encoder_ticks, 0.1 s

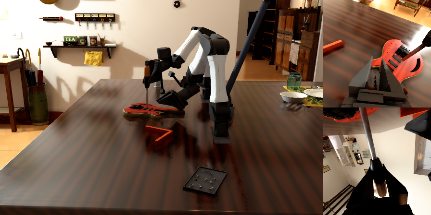R joints 32 -1 137 -39 62 -3, 398 5 921, 49 86 -12, -87 49 0, 29. L joints 68 12 130 30 149 -102, 329 86 847, 82 25 -51, 28 -96 -3, 24. Camera 263 1599 1262, 4 -96 -28, -100 -4 1
2414,2041,3604,1608,2754,2010,29,2819,2180,3526,2388,3742,886,24

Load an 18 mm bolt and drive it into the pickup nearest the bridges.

2414,2048,3609,1597,2754,2010,19,2819,2180,3526,2388,3742,886,24
